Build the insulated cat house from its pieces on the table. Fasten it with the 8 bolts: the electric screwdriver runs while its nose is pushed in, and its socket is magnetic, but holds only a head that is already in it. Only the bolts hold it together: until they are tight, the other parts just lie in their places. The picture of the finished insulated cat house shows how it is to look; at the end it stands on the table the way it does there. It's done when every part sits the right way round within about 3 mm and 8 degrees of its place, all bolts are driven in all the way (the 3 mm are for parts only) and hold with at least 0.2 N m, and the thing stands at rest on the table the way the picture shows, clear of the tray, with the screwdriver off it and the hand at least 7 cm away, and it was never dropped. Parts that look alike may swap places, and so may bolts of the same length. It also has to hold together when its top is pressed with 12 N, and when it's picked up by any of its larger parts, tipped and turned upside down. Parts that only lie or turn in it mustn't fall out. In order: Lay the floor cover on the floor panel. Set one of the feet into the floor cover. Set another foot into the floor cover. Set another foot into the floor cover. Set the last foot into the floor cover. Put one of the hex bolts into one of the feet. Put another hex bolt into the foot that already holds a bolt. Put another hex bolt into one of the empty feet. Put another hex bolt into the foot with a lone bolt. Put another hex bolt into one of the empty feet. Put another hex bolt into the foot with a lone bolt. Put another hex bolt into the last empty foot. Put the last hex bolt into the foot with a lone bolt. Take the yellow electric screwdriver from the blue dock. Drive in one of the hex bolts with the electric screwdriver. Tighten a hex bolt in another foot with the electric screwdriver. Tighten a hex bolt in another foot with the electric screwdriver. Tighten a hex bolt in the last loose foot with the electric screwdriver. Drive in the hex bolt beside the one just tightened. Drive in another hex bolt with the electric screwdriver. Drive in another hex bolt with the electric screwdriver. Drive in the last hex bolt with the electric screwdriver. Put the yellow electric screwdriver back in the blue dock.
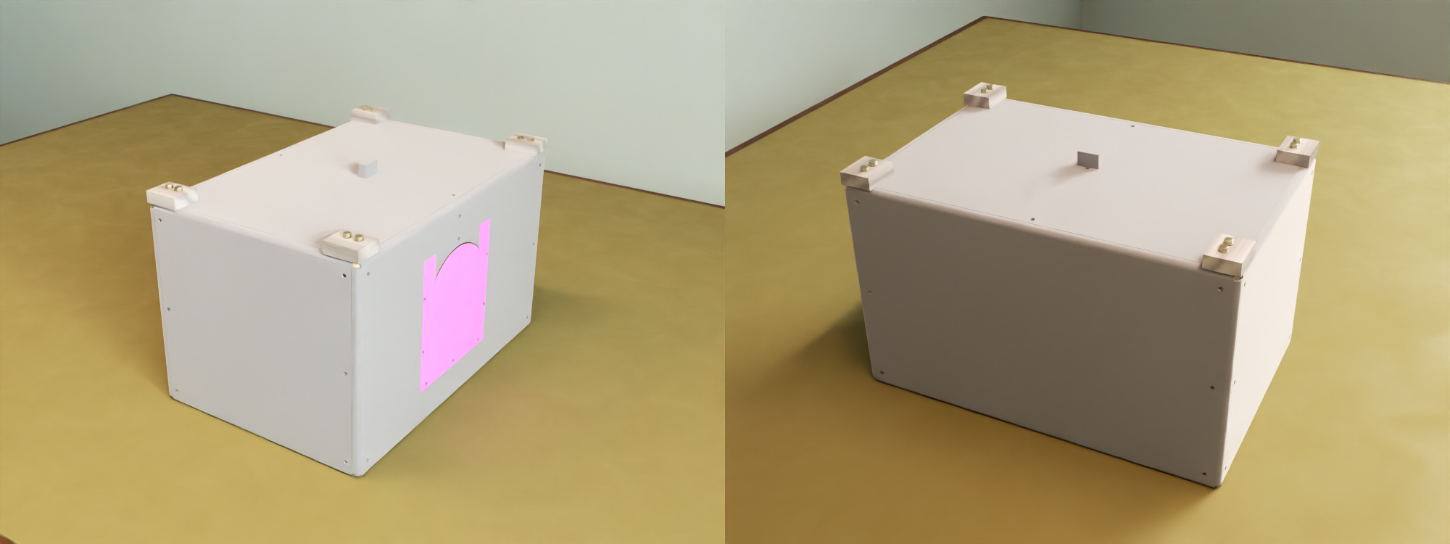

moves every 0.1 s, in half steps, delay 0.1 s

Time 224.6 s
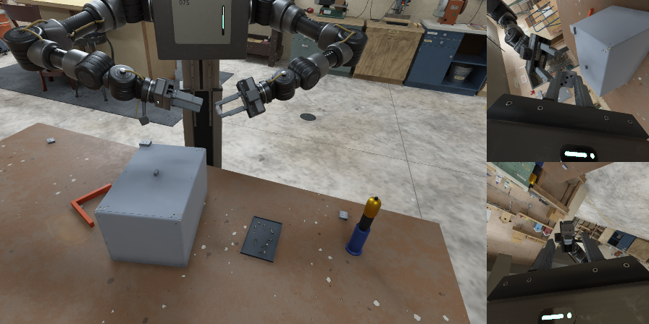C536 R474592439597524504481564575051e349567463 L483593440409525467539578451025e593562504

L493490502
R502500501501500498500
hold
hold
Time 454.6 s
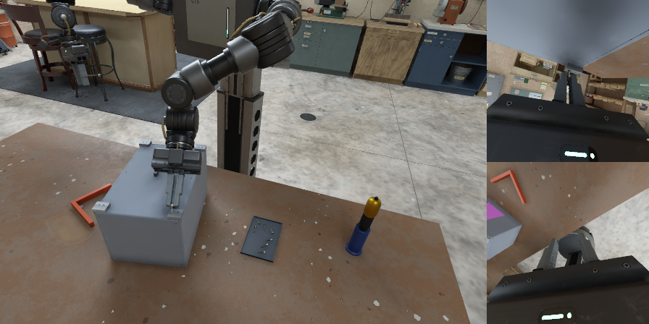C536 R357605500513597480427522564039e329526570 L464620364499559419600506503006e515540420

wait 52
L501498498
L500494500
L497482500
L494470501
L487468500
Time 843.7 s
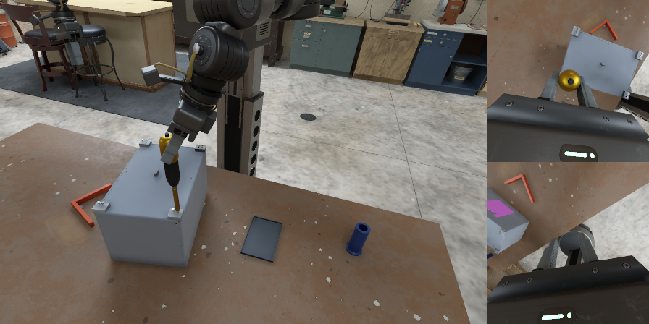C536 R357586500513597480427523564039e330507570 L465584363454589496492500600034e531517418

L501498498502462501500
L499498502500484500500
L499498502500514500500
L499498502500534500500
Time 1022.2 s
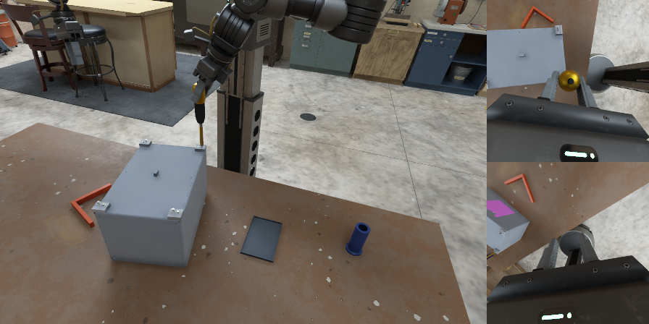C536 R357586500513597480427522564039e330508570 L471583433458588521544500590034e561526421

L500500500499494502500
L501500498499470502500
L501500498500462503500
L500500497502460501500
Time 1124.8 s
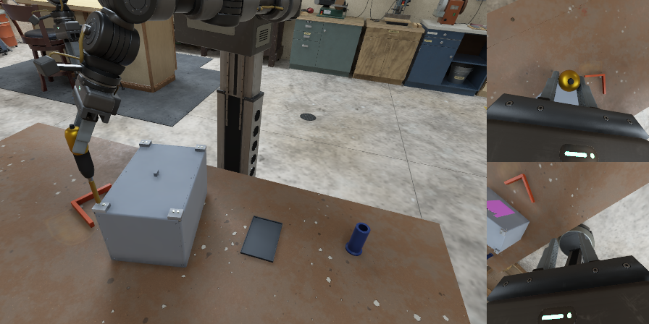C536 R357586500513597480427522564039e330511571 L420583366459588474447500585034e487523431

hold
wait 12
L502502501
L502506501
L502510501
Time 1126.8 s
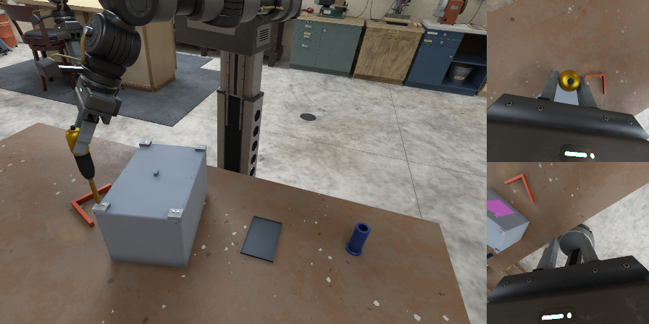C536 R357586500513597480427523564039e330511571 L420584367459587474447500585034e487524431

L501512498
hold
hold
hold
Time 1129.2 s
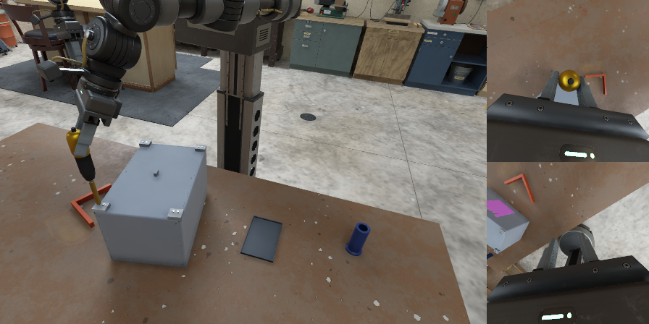C536 R358586500513597480427523564039e330511571 L420585367459587474447501585034e487525431

hold
hold
L501514498
hold
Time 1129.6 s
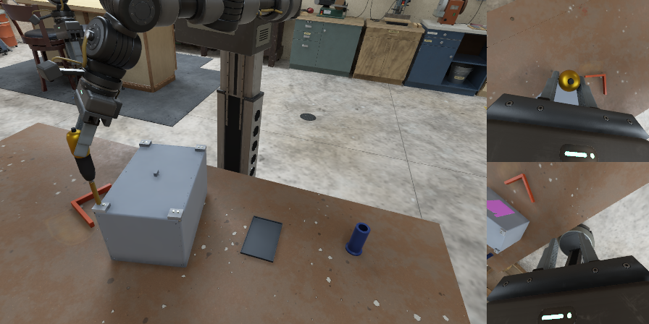C536 R357586500513597480427523564039e330511571 L420585367459587474447501585034e487525431

hold
hold
hold
hold
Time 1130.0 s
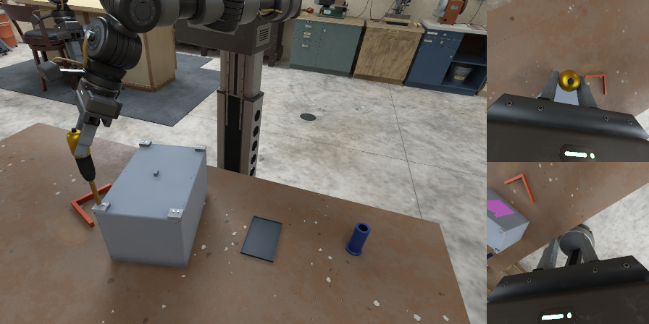C536 R358586500513597480427523564039e330511571 L420586367459587474447500585034e487525431

hold
hold
hold
L500514500
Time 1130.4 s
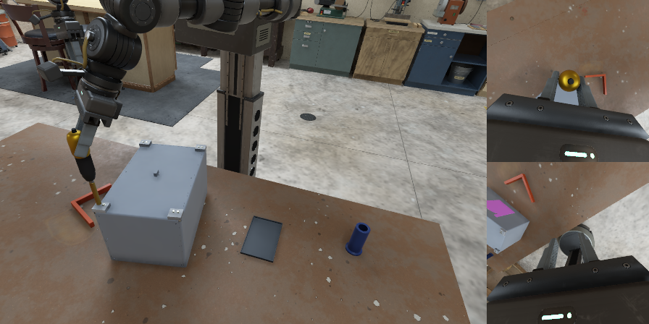C536 R358586500513597480427523564039e330511571 L420586367459587474447500585034e487525431

hold
hold
hold
hold
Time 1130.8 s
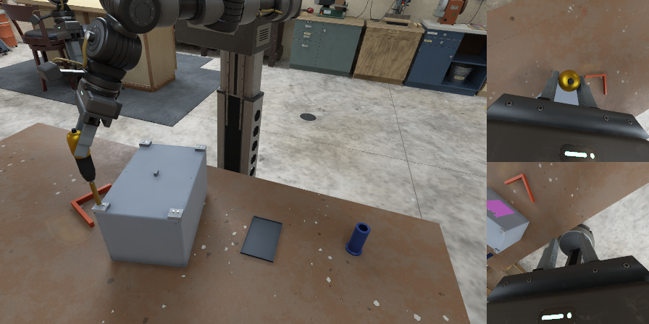C536 R358586500513597480427523564039e330511571 L420586367459587474447501585034e487525431

hold
hold
L501514498
hold
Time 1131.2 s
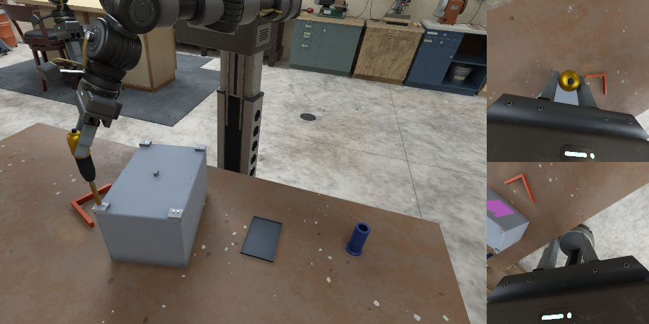C536 R358586500513597480427523564039e330511571 L420586367459587474447501585034e487525431

hold
hold
hold
hold
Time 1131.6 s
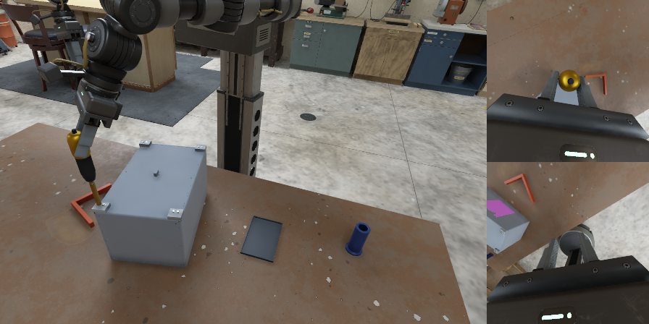C536 R358586500513597480427523564039e330511571 L420586367459587474447500585034e487525431

hold
hold
hold
hold
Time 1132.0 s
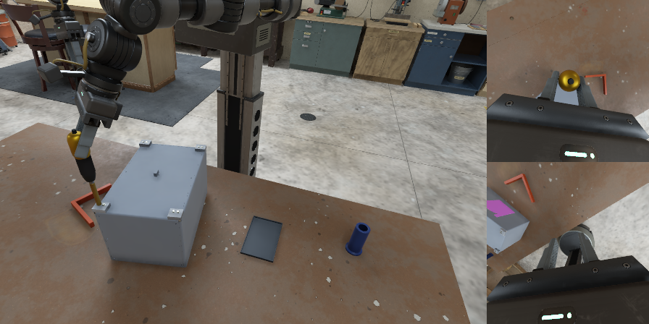C536 R358586500513597480427523564039e330511571 L420586367459587474447500585034e487525431

hold
L500514500
L500514500501502498500
hold
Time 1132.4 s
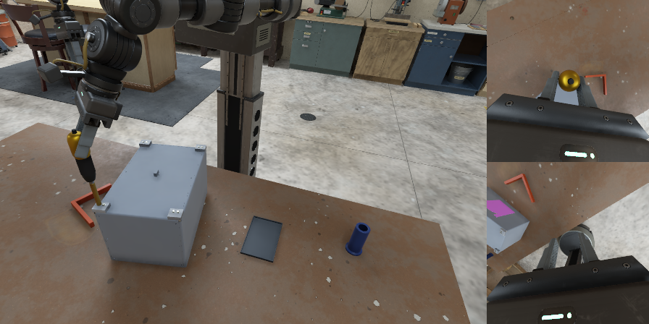C536 R358586500513597480427523564039e330511571 L420586367459587474447500585034e486525431

hold
hold
hold
hold
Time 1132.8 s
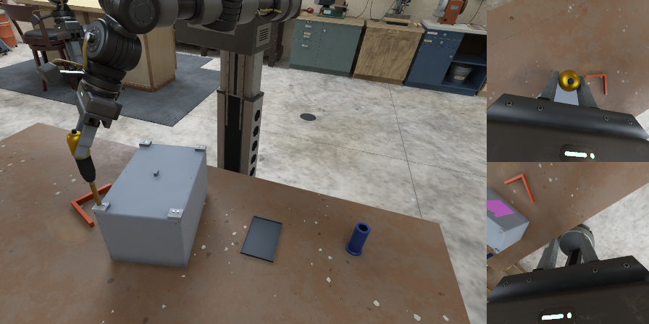C536 R357586500513597480427523564039e330511571 L420586367459587474447501585034e486525432

hold
hold
hold
hold
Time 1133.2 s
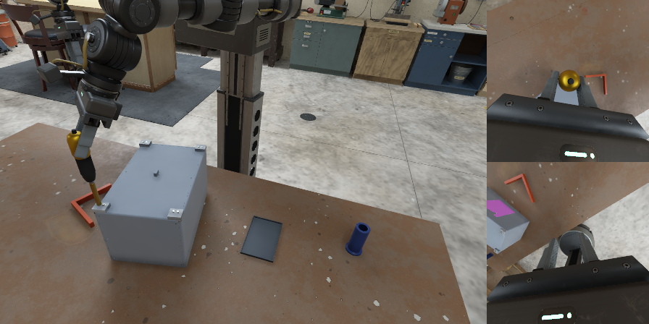C536 R358586500513597480427523564039e330511571 L420586367459587474447501585034e486525432

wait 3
L501510498
L501504498
L500494500
L500488500e504490498
L502482501
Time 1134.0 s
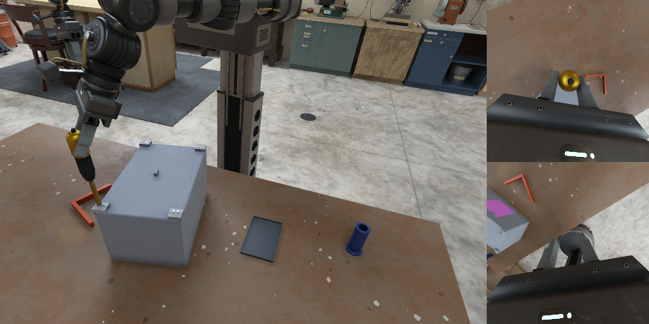C536 R357586500513597480427522564039e330511571 L420585367459588474447500585034e485524432

L502472501
L503470503
L502482504
hold
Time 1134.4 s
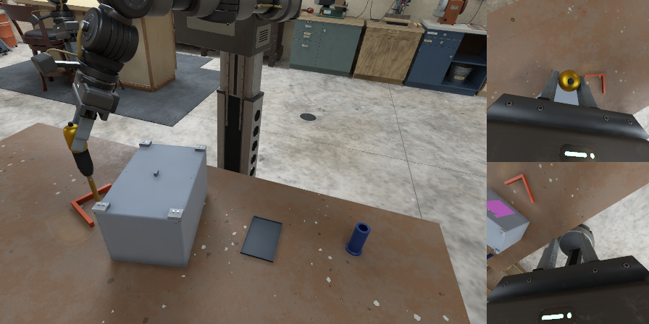C536 R357586500513597480427522564039e330511571 L420581367460588475447500585034e484521433

Le507498495
L501500498
hold
hold
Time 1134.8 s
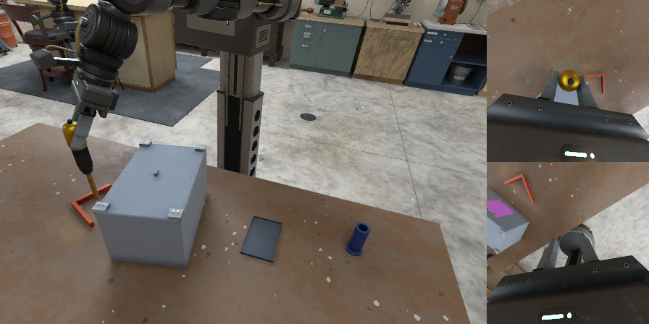C536 R357586500513597481427522564039e330511571 L420581366460588475447500585034e485521432

hold
hold
hold
hold
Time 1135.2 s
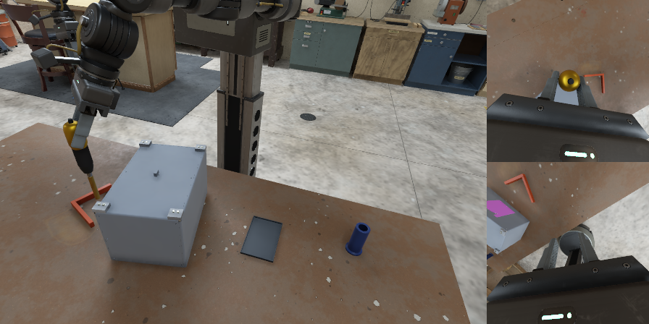C536 R357586500513597480427522564039e330511571 L420581367459588475447500585034e485521432

hold
hold
hold
hold
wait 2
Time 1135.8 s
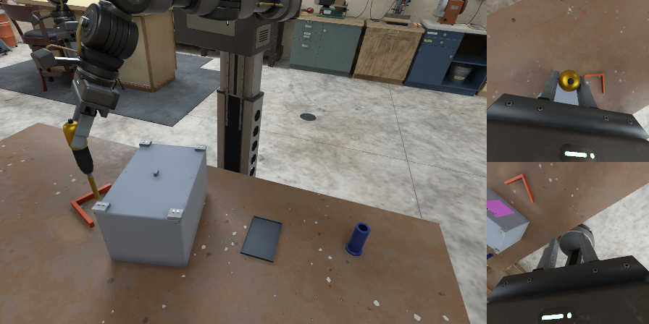C536 R357586500513597480427522564039e330511571 L420581367460588475447500585034e485521432

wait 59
L503496500
L507496501
L522496502500502500500
L540494505
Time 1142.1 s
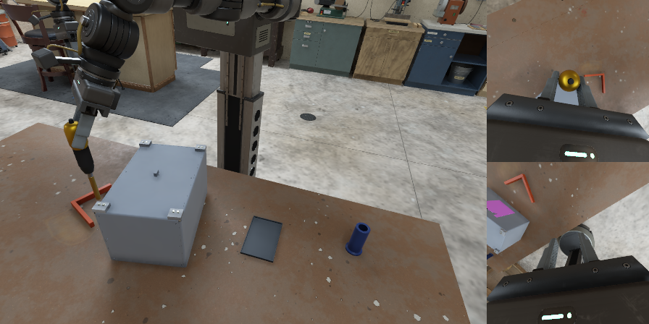C536 R357586500513597480427523564039e330511571 L421581367460588475447500585034e490521430

L563492503500504500500
L584492505500506500500
L599496509502506501500
L608498511502506501500
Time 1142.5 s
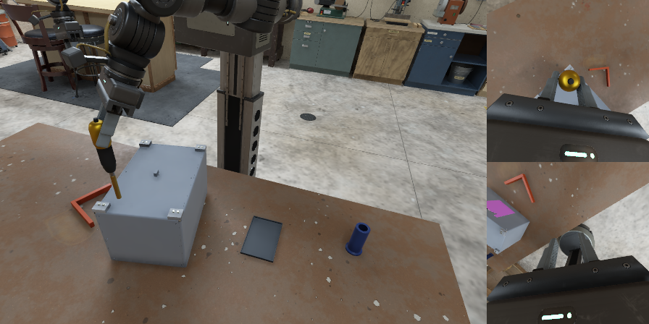C536 R357586500513597480427523564039e330511571 L437580368459588475450501586034e514524420

L609498510502508501500
L610498508500508500500e618502489
Re500498500 L609498510500506500500e613490498
L608500511501506498500e610486506
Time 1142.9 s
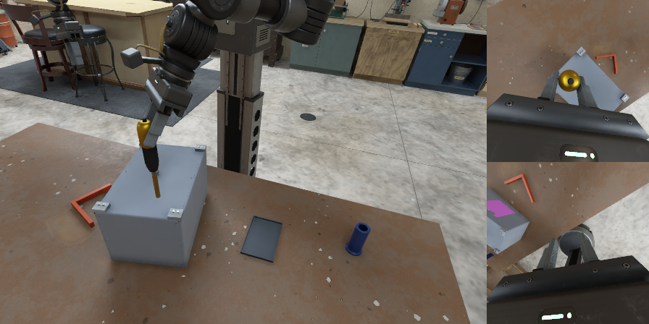C536 R357586499513597480427523564039e330510571 L459579369458588477454501589034e539525418

L609504510503506500500e603490510
L606494507502508501500e601482516
Re500502500 L609498507500508500500
L609502507500506500500e590502526
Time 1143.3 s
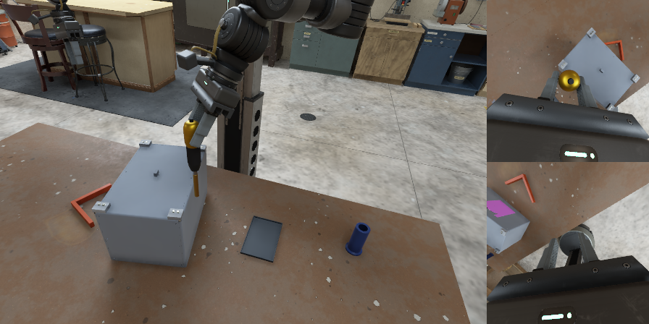C536 R357586500513597480427523564039e330510571 L482580371457588480458501591034e560524421

L607500509501506498500
L604498509500506500500
L606510510500506500500
L603514508500506500500
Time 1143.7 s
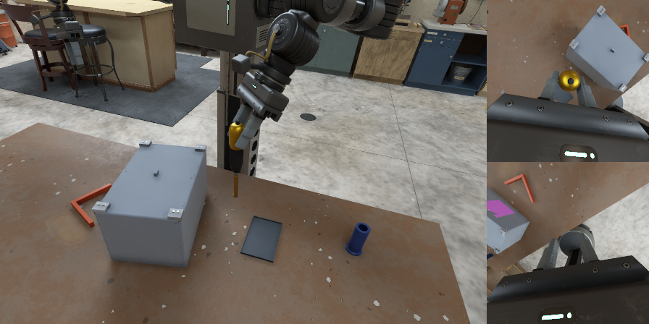C536 R357586500513597480427522564039e330511571 L503581373456588482462501593034e577525428

L604520506500508500500
L600526505500506500500
L601530506500506500500
L603530508500506500500
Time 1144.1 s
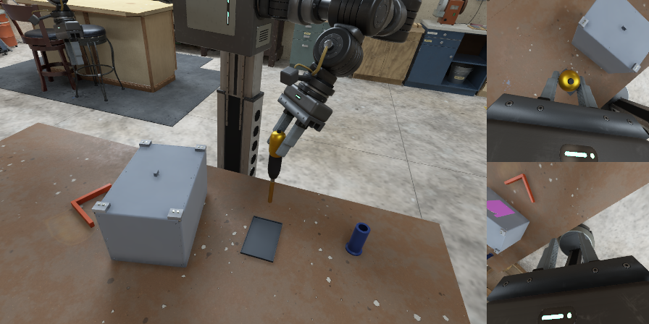C536 R357586500513597480427522564039e330511571 L525587374455588484467500594034e590528435

L604530509500506500500
L607530509500506500500
L604530509500506500500
L603530508501506498500
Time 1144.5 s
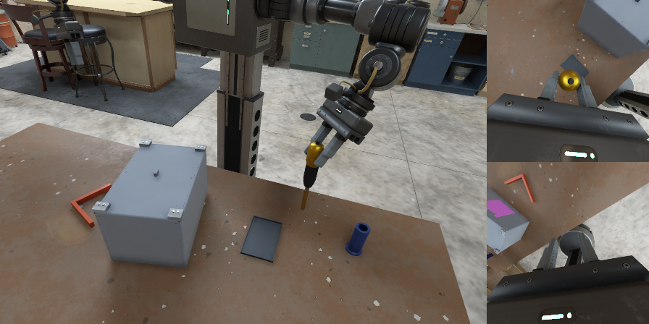C536 R358586500513597480427522564039e330511571 L547593376454588486471500596034e600530443

L603530508501506498500
L600528508500506500500
L600530508500506500500
L603530508500506500500
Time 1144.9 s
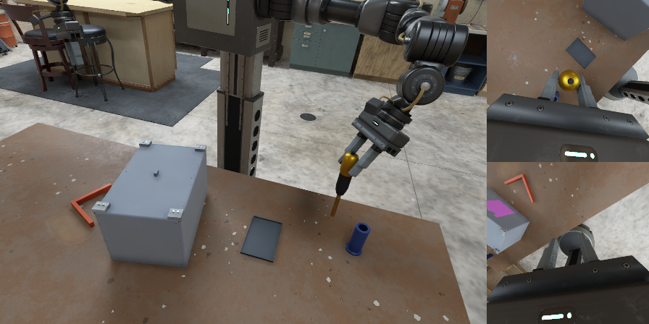C536 R357586500513597480427522564039e330511571 L568600377454588489476500597034e603531446

L594524506498506499500e495498496
L579520506498504499500
L557514503
L537512505500502500500
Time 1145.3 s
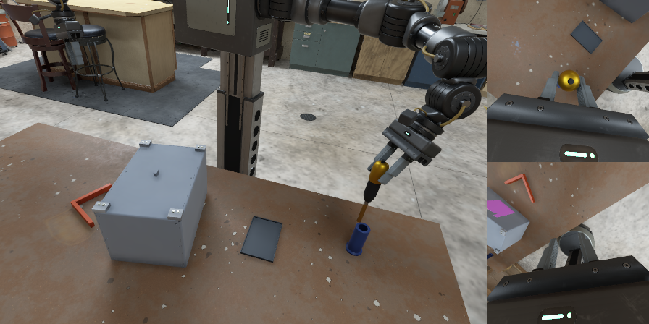C536 R358586500513597480427522564039e330511571 L585605378453588489479500598034e602531445

L522506502
hold
L502498501
hold
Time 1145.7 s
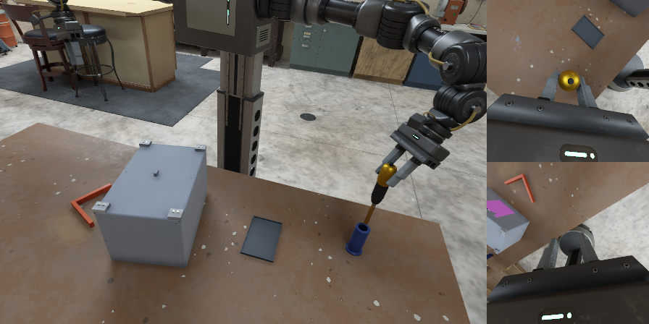C536 R358586500513597480427522564039e330511571 L588606378453588490480500598034e600531443

hold
hold
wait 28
L502506501
L503516503
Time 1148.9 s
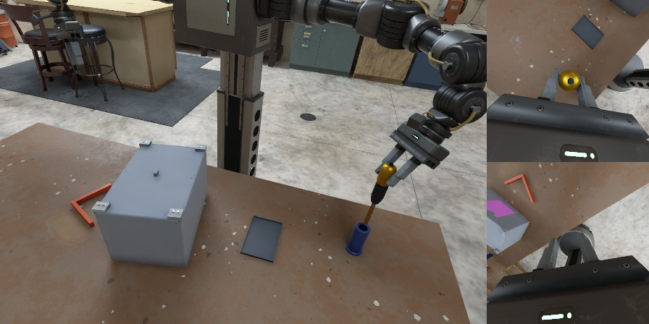C536 R358586500513597480427522564039e330511571 L588606378453588490479500598034e600532443

L502532504
L502546501
L502554501500502500500
L502556501
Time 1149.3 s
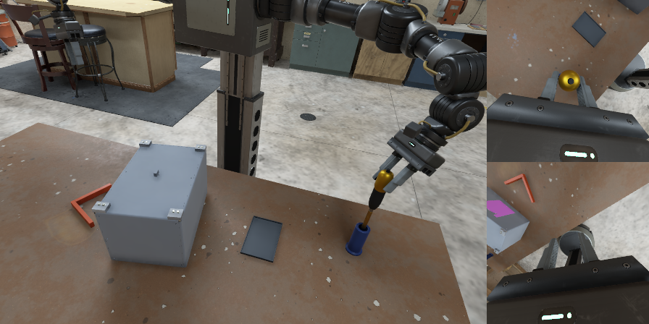C536 R358586500513597480427522564039e330511571 L588614379453588490480500598034e599536443

L502556501500500500500
L502556501e493524496
L502544501
L502530501
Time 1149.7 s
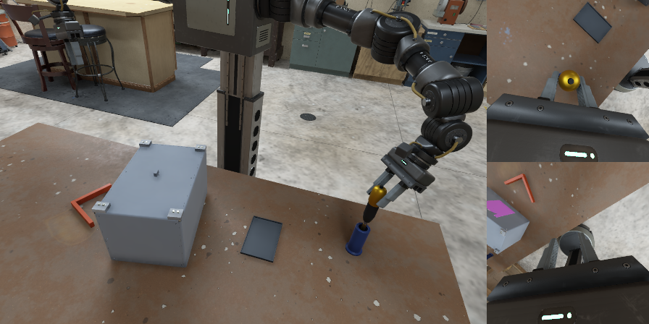C536 R357586500513597480427522564039e330511571 L588626379453588491480500598034e597541441

L502514501
hold
L499498502
hold
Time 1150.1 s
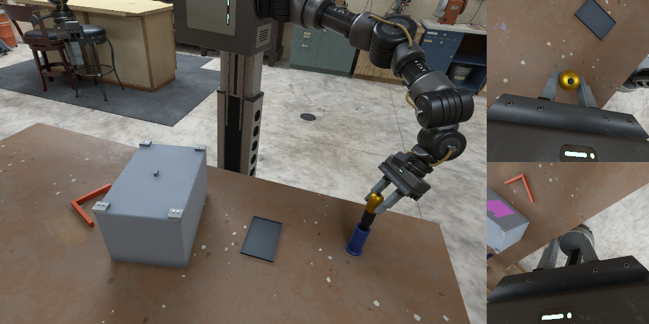C536 R358586500513597480427522564039e330511571 L588629379453588490480500598034e597542441

hold
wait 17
L500500500
L500504500
L497506500
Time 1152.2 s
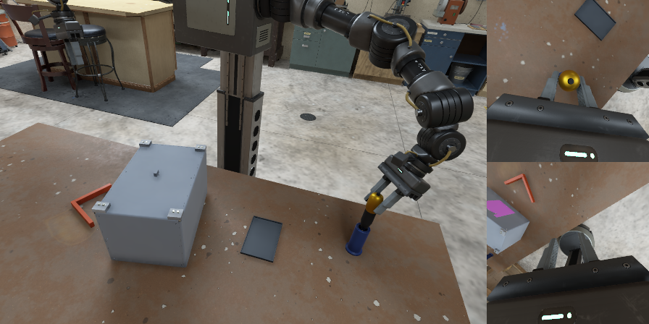C536 R358586500513597480427522564039e330511571 L588630379453588490480500598034e596542441

L497506500
L499506502
L502506501
L502506501
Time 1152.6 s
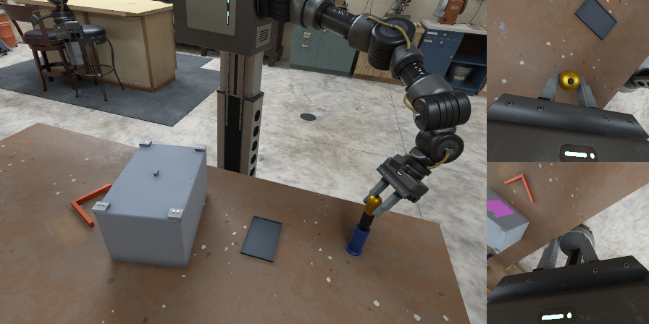C536 R357586500513597480427522564039e330511571 L588631379453588491480500598034e596543441

L502506501
L500506500
L500506500
L502506501
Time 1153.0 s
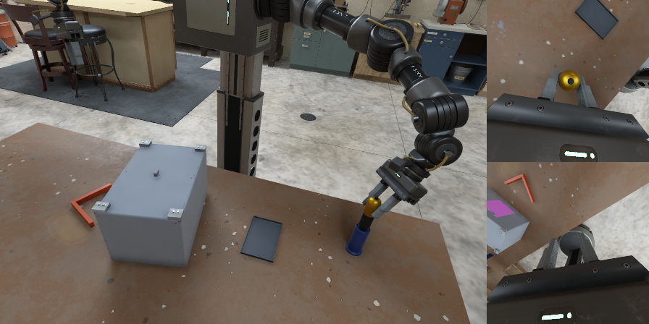C536 R357586500513597480427522564039e330511571 L588633379453588490480500598034e595545440

L500498500
hold
L500498500
hold
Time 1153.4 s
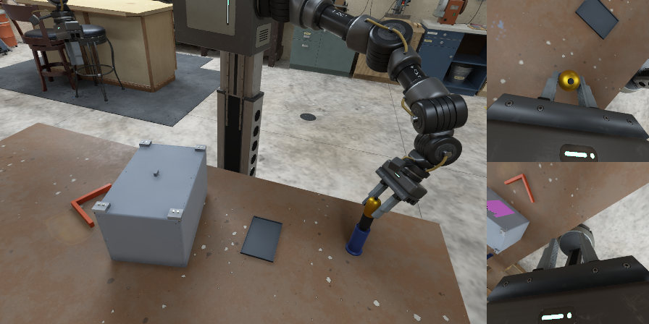C536 R358586500513597480427522564039e330511571 L588633379453588491480500598034e595544440

hold
hold
hold
hold
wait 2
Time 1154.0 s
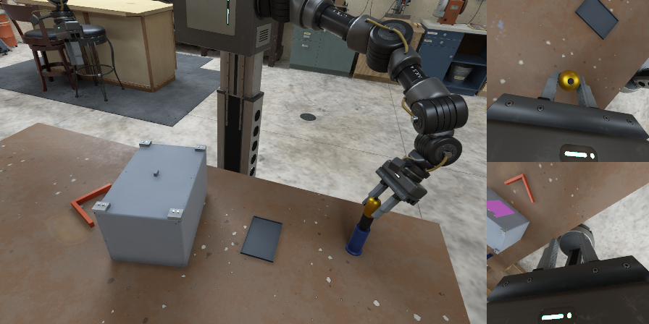C536 R357586500513597480427522564039e330511571 L588633379453587490480500598034e595544440

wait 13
L502500501500500500522
hold
hold
hold
hold
hold
hold
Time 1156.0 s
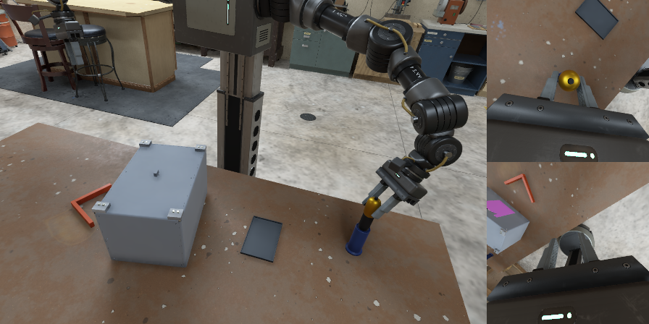C536 R357586500513597480427522564039e330511571 L588633379453588490480500598049e595545440

hold
hold
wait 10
L502498501
L506494502
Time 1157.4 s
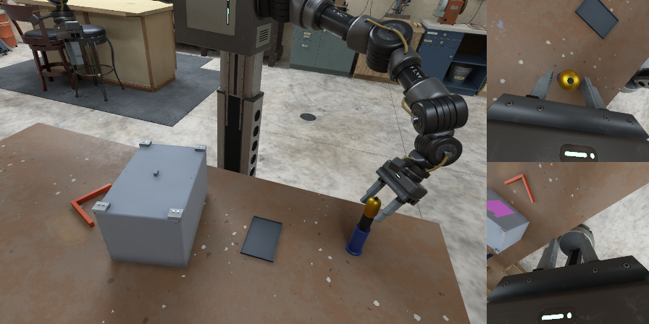C536 R357586500513597480427522564039e330511571 L588633379453588490480500598056e595545440

L513490503
L525484505
L533478507
L542474509
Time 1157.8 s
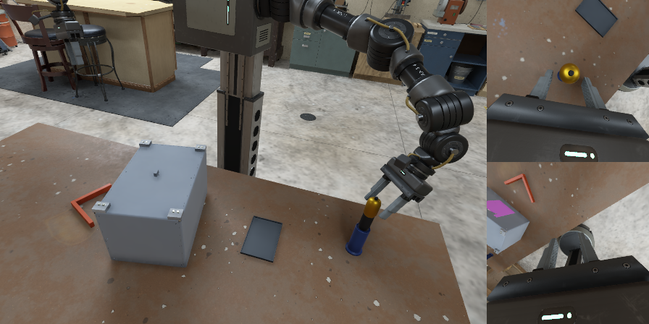C536 R357586500513597480427522564039e330511571 L593630380453588490480500598056e595543440

L544472510
L538474508
L529480506
L516488503
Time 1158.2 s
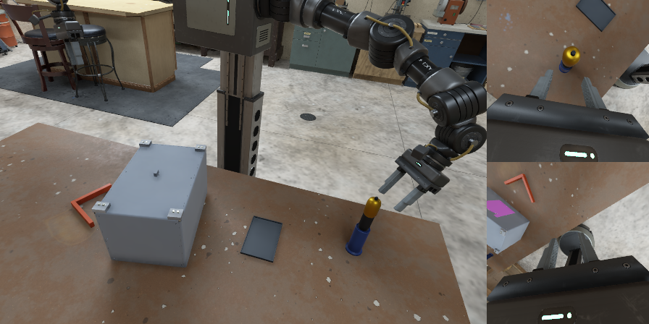C536 R357586500513597480427522564039e330511571 L601625382453588490480500598056e595541439

L507494501
hold
hold
hold
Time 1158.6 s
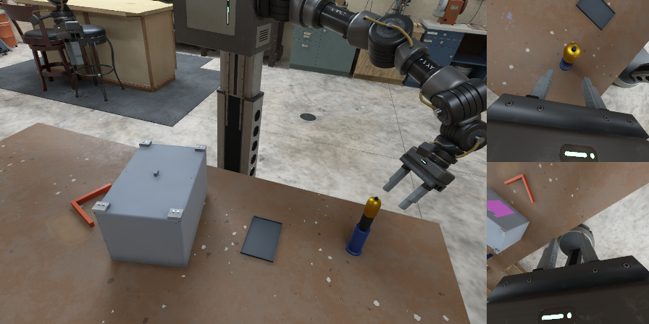C536 R357586500513597480427522564039e330511571 L602624382453588490480500598056e594541439

hold
hold
hold
hold
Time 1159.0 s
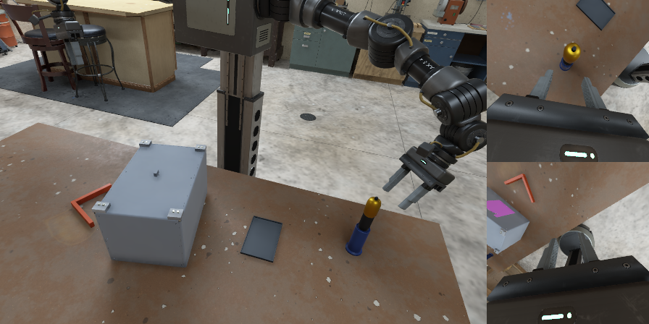C536 R357586500513597480427522564039e330511571 L602624382453588490480500598056e594541439

hold
hold
hold
hold
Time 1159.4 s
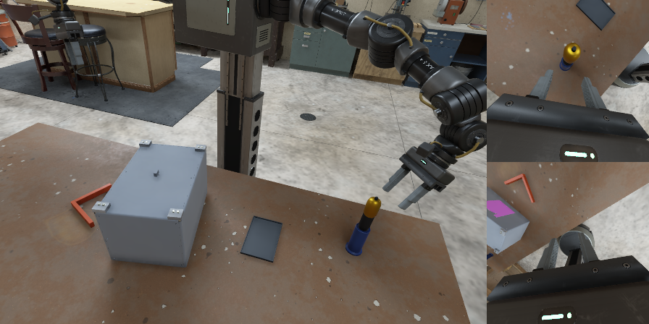C536 R357586500513597480427522564039e330511571 L602624382453588490480500598056e594541439

done
